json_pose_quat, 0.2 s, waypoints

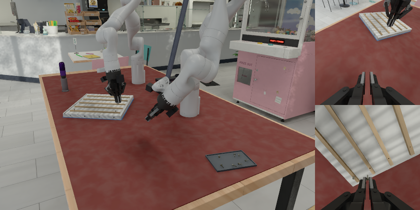R 379 156 84, -7 15 -99, -91 -42 0, 6. L 345 467 101, 26 -63 -73, -85 -50 13, 10. Camera 730 1251 489, -44 -82 -36, -88 47 0
{"right": {"position": [0.379, 0.156, 0.084], "rotation": [0.046, -0.840, 0.537, 0.071], "gripper": 0.006}, "left": {"position": [0.345, 0.467, 0.101], "rotation": [0.233, 0.818, -0.441, 0.287], "gripper": 0.010}}

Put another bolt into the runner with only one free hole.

{"right": {"position": [0.375, 0.149, 0.072], "rotation": [0.043, -0.840, 0.537, 0.069], "gripper": 0.000}, "left": {"position": [0.319, 0.506, 0.096], "rotation": [0.204, 0.850, -0.433, 0.220]}}
